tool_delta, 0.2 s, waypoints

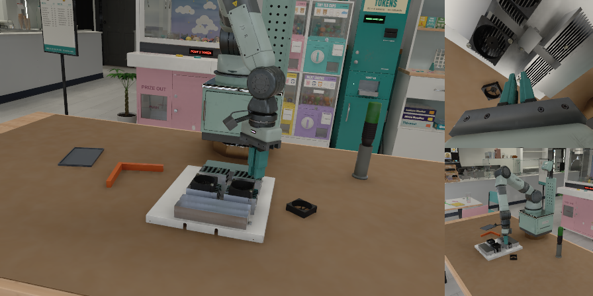R 109 346 828, 0 100 0, -61 0 79, 11. Camera 428, 2 33 94, 100 -7 0

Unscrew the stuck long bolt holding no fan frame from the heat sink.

R500500500500500551500
